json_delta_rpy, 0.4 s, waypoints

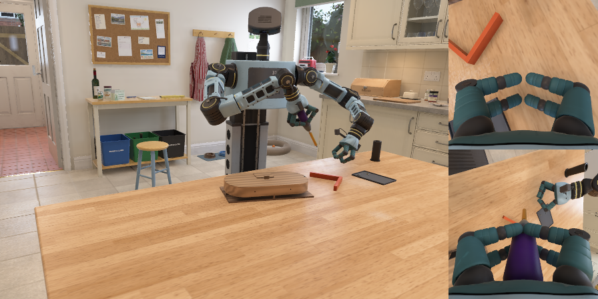R 405 48 982, -9 54 -84, 18 84 52, 0, tips 19 -8 105, 19 8 105, -19 13 108, -19 -13 108. L 391 238 799, 8 -57 -82, -96 17 -22, 4, tips 19 11 108, 19 -10 107, -19 -10 107, -19 10 107. Base. Camera 1640 -727 1228, -92 31 -25, 32 95 2

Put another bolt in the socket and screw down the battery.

{"right": {"position": {"x": 54.0, "y": -80.9, "z": 29.7}, "rotation": {"roll": -14.7, "pitch": 1.5, "yaw": -9.7}, "thumb": {"thumb_x": 0.0, "thumb_y": 5.8, "thumb_z": -4.7}, "index": {"index_x": 0.0, "index_y": -9.2, "index_z": -9.0}, "middle": {"middle_x": 0.0, "middle_y": -15.7, "middle_z": -13.2}, "ring": {"ring_x": 0.0, "ring_y": 15.9, "ring_z": -13.2}}, "left": {"position": {"x": 56.9, "y": 43.0, "z": -0.5}, "rotation": {"roll": 22.6, "pitch": -7.6, "yaw": -39.8}, "grip": 0.07, "thumb": {"thumb_x": 0.0, "thumb_y": 1.4, "thumb_z": 0.9}, "index": {"index_x": 0.0, "index_y": -2.2, "index_z": 1.7}, "middle": {"middle_x": 0.0, "middle_y": -2.8, "middle_z": 1.5}, "ring": {"ring_x": 0.0, "ring_y": 3.0, "ring_z": 1.5}}}
